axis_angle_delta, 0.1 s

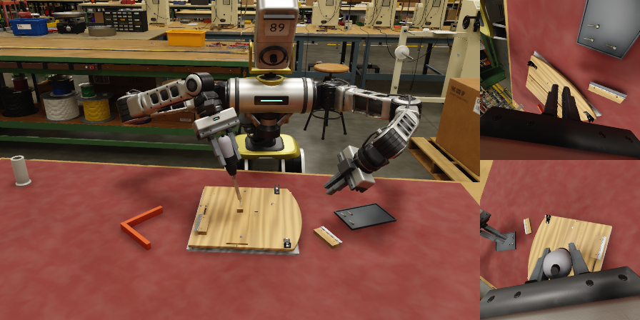R 490 -142 207, 41 37 -83, 40 -89 -21, 33. L 477 132 111, -35 -53 -77, 85 16 -49, 9. Base. Camera 1408 -137 628, -91 2 -42, 2 100 0

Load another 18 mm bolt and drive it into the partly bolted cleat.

right position: 0.7 -4.9 -0.6; rotation: -0.85 0.13 -0.51 10.8; gripper: 2.3
left position: -0.9 1.6 -1.0; rotation: 0.60 0.22 0.77 24.2; gripper: 1.0
base: 0.0 0.0 0.0
